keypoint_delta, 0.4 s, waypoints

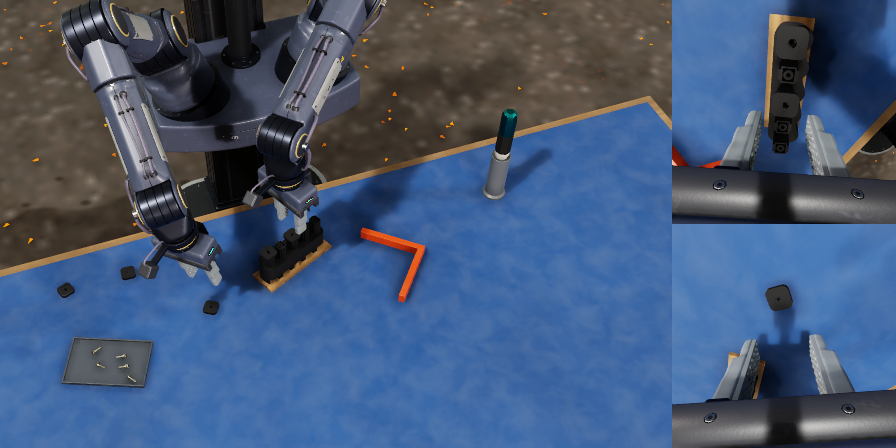R -227 1383 1021, 21 97 9, -88 15 45, 44. L -67 1339 1115, 5 100 4, -71 1 71, 38. Base. Camera 1469, 1 77 64, 100 -1 0

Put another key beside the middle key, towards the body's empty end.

R533538489449516477450497482 L500500500 B500500500
